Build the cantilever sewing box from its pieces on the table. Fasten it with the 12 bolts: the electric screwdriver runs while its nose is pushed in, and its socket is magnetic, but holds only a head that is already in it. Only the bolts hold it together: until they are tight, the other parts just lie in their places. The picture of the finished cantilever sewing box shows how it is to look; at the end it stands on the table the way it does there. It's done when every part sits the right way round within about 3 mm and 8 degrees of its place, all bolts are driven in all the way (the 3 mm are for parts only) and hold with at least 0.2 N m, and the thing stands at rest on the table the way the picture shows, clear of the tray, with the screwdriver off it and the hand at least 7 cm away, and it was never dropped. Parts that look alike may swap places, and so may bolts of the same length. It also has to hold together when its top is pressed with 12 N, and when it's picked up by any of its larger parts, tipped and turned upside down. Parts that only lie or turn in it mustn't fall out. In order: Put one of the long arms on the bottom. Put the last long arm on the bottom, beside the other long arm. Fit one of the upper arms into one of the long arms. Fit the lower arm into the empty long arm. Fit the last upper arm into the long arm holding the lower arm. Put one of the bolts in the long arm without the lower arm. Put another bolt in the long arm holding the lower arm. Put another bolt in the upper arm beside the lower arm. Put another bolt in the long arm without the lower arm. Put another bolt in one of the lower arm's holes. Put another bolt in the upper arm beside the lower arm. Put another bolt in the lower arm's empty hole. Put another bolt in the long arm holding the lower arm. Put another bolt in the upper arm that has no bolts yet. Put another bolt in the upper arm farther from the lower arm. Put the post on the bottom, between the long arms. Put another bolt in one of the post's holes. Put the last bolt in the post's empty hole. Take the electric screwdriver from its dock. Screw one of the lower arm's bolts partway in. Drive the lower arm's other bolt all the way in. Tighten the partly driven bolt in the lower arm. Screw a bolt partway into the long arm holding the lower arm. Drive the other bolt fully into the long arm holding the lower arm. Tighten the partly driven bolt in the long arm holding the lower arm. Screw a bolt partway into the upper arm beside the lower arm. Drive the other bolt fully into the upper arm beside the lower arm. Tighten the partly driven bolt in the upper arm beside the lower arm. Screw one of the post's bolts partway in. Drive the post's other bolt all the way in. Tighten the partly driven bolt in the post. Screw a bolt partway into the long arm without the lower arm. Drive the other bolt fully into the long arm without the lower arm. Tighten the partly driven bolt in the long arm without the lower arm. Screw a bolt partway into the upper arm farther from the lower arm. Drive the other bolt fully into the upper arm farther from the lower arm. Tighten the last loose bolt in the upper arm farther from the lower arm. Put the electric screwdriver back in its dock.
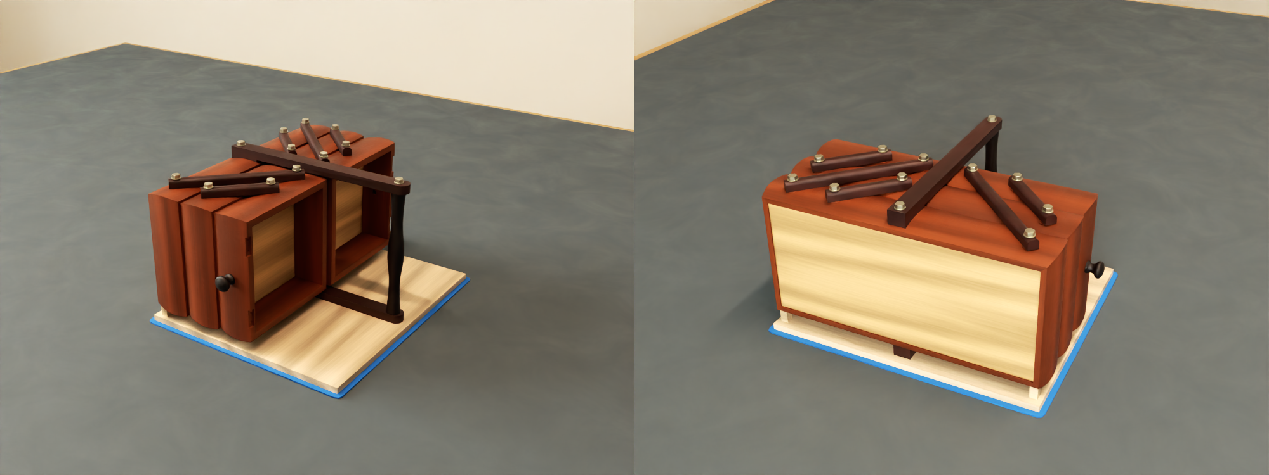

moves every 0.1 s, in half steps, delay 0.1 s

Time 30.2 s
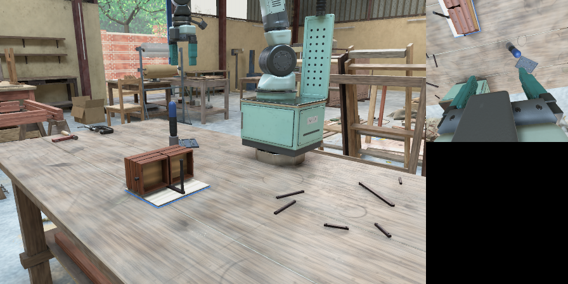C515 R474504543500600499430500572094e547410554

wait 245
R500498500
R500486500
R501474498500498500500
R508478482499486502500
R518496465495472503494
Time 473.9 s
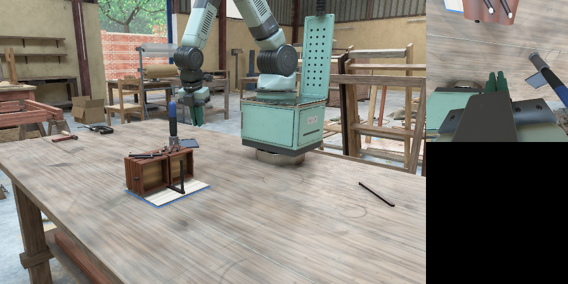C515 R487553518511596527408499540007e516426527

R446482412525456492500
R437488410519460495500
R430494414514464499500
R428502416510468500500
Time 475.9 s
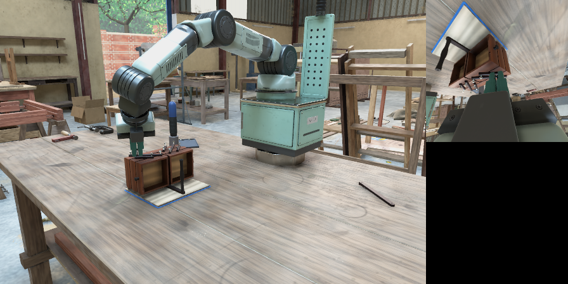C515 R446562463486585550404501472007e502478490

R500500500
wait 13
R499502502
R498502507
R496504509
R497504511
R497506511
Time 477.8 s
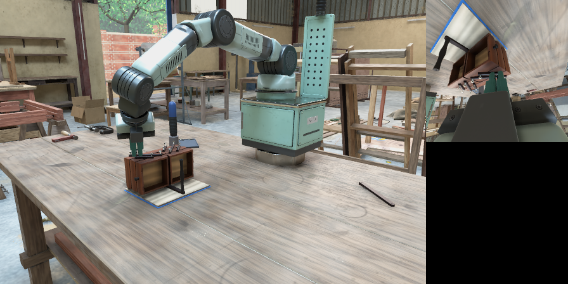C515 R446563464486585550404500472007e502477490

R496506509
R498506507
R501506504
R500504500
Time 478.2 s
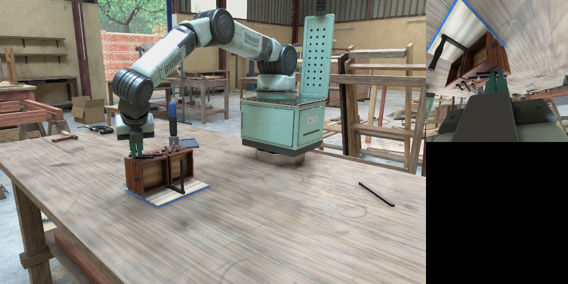C515 R445564466486585550404500472007e501477491

R500502500
R500502500
hold
R500502500
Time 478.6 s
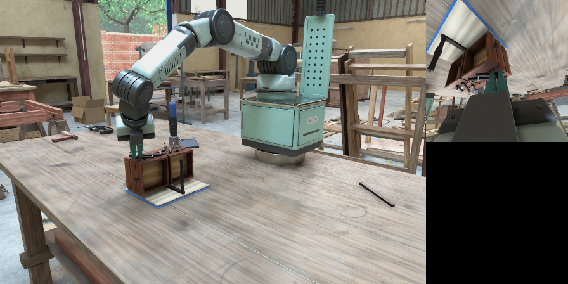C515 R445565466486585550404500472007e501477491

R500502498
R500504500
hold
R500502500
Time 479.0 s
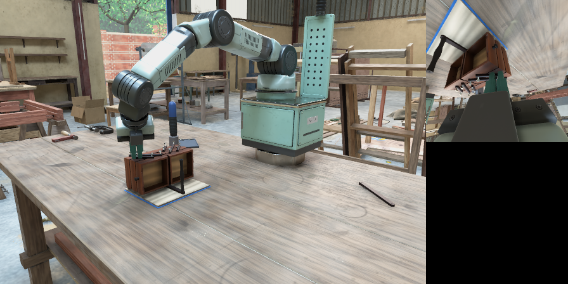C515 R445565466486585550404500472007e501477491

R500504500
hold
hold
hold
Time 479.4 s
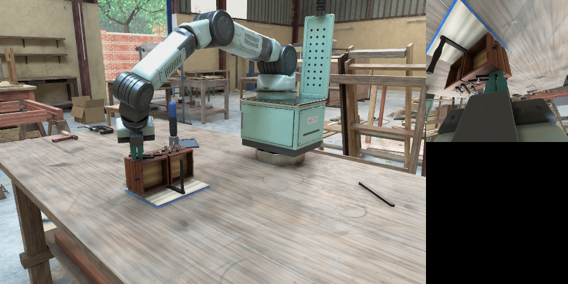C515 R445566466486585550404500472007e501478491

hold
hold
hold
hold
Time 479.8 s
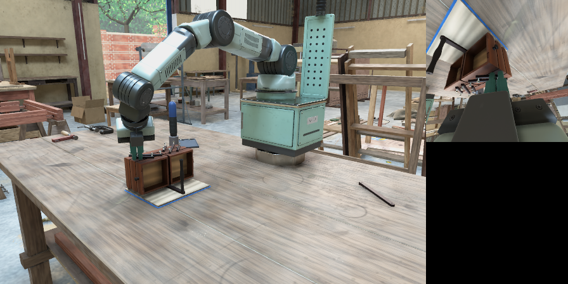C515 R445566466486585550404500472007e501478491

hold
hold
hold
hold
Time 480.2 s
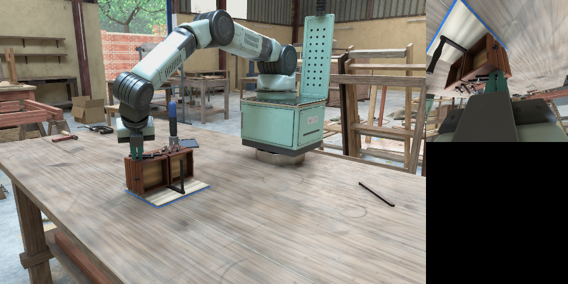C515 R445566466486585550404500472007e501478491

hold
hold
hold
hold
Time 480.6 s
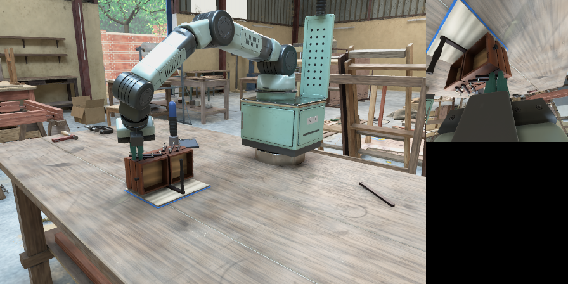C515 R445566466486585550404500472007e501478491

hold
hold
hold
hold
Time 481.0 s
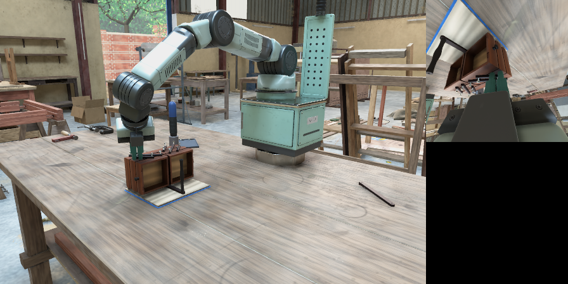C515 R445566466486585550404500472007e501478491

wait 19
R500500500500500500506
hold
hold
R500490500
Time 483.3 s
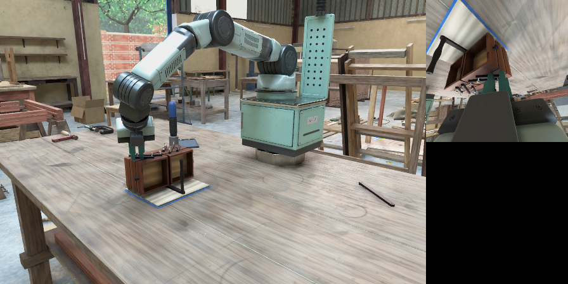C515 R445566466486585550404500472013e501478491

R500478498500500500504
R514464497501494498500
R536458497502484491507
R565462495503470485500
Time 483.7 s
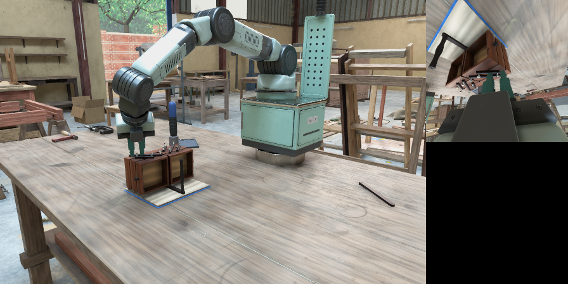C515 R446562466486585550404501471017e502474491

R586476492504458481508
R604484489505452476500
R611488490505450476507
R609492490507450476500
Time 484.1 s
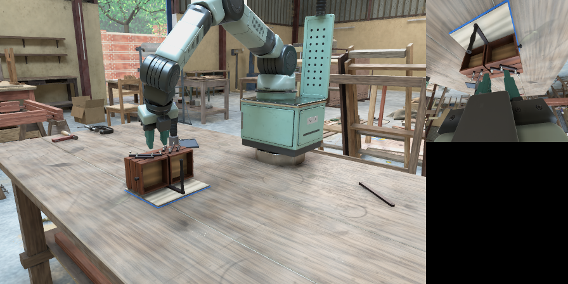C515 R463556465483586548417514446032e509459493

R609496490506450474508
R607498491504450474500
R610498488504448474507
R608500488507450476500
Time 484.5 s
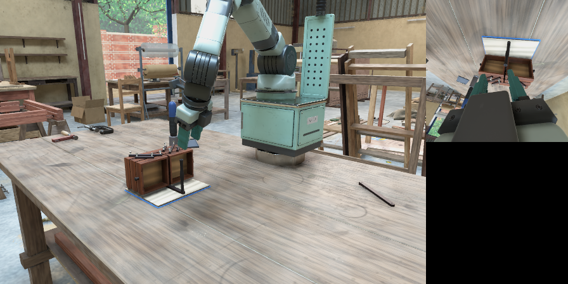C515 R486555463481588544446528421047e517449494

R611502490506450474508
R607502491504452474500
R611504490504450474507
R608506488505450476500
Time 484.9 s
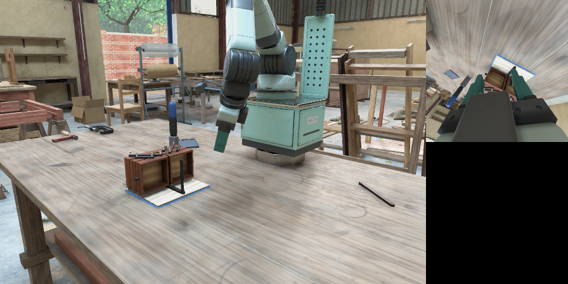C515 R509555461481590540484538409062e523444494

R607510491505450476507
R611512490506450474500
R607514491506452474504e512516481
R608516488505450476500
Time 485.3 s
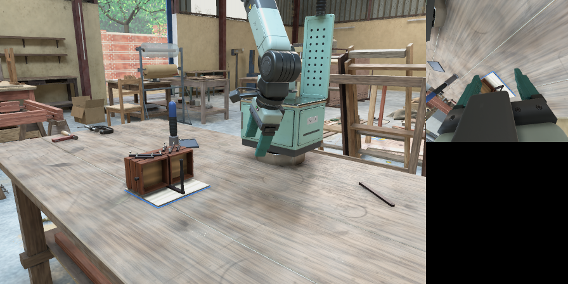C515 R532557459483591537525540412076e529444491

R609518490505450476500
R611520490504450474500
R607522491504452474500
R605522491505452476500
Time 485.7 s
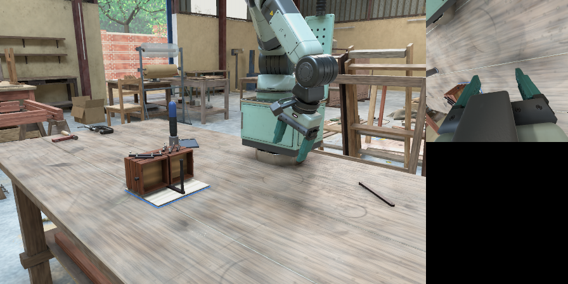C515 R555560457486593534562535430080e533449486

R607522491505452476500
R607524493505452476500
R603528494505452476500
R601530492505454476500
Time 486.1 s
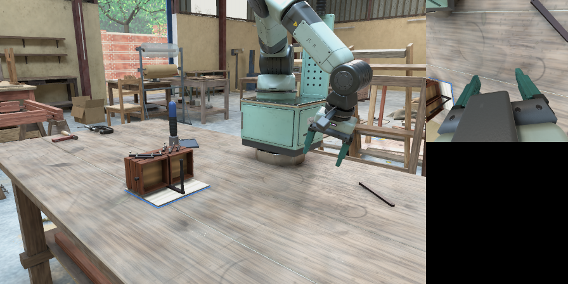C515 R578565455490594533587524458080e539456478

R597530493505456478500
R589530493504460481500
R583530492502464481500
R568530494502470483500
